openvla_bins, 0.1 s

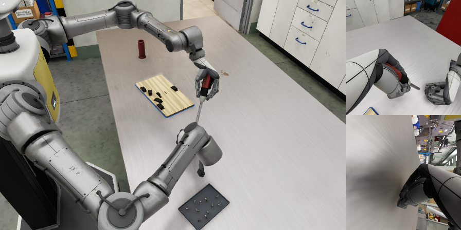R 80 108 1046, 34 5 94, -89 -31 34, 0, tips 19 46 122, 20 57 123, 7 48 70, -11 46 62. L 122 -78 1016, -25 96 15, -96 -24 -13, 19, tips 16 -32 134, 20 -68 136, 5 -67 133, -11 -46 60. Base. Camera 794, 0 -74 -67

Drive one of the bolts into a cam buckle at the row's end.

128 128 128 128 128 128 0 128 128 128 128 128 128 128 128 128 128 128 128 128 128 128 128 128 128 11 128 128 128 128 128 128 128 128 128 128 128 128 128 128 128
